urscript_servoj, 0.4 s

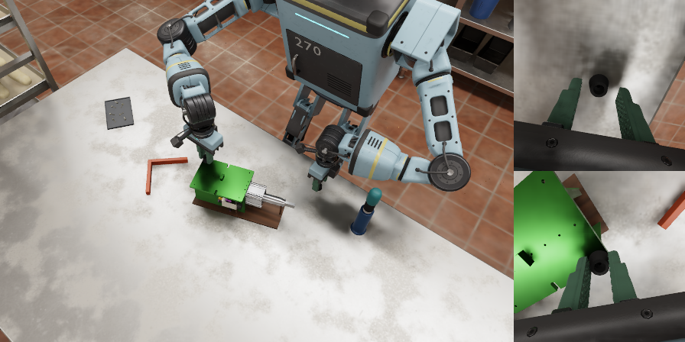R joints 87 28 -77 91 71 -93 61, 505 -126 131, 0 0 -100, 1 -100 0, 21. L joints 66 46 -86 127 50 -87 -8, 298 171 30, 0 0 -100, -100 0 0, 40. Torso joints 465. Base. Camera 996 430 1074, -47 -35 -81, -62 79 2
servoj([1.5225, 0.4822, -1.3510, 1.5925, 1.2382, -1.6186, 1.0585]) # right
rq_move(205) # right
servoj([1.1561, 0.7960, -1.4954, 2.2218, 0.8758, -1.5169, -0.1473]) # left
rq_move(161) # left
set_torso([0.465])
set_base([0.000, 0.000, 0.0000])

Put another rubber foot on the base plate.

servoj([1.5162, 0.4827, -1.3523, 1.5862, 1.2322, -1.6093, 1.0530]) # right
rq_move(255) # right
servoj([1.1352, 0.7895, -1.5078, 2.1883, 0.8476, -1.4886, -0.1603]) # left
set_base([0.000, 0.000, 0.0001])
